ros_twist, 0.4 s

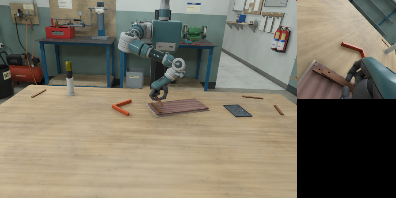R 563 -44 49, 0 -2 -100, 25 -97 2, 3, tips 18 35 106, 19 60 108, 6 45 63, -10 43 56, -22 42 51. Base. Camera 1689 -125 527, -92 2 -38, 1 100 4

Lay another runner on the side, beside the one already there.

twist: {linear: {x: -0.005, y: 0.109, z: -0.057}, angular: {x: 0.00, y: 0.02, z: 0.15}}
gripper: {position: 0.000}
thumb: {thumb_x: 0.000, thumb_y: 0.000, thumb_z: 0.000}
index: {index_x: 0.000, index_y: 0.000, index_z: 0.000}
middle: {middle_x: 0.000, middle_y: 0.000, middle_z: 0.000}
ring: {ring_x: 0.000, ring_y: 0.000, ring_z: 0.000}
little: {little_x: 0.000, little_y: 0.000, little_z: 0.000}
cmd_vel: {linear: {x: 0.000, y: 0.000}, angular: {z: 0.000}}
